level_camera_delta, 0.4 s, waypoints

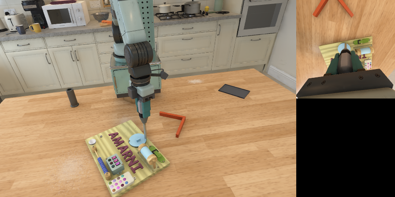R -45 410 550, -1 100 -1, 54 0 -84, 34. Camera 575, -4 54 84, 100 7 0

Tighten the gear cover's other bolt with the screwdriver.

R500503500500500500467
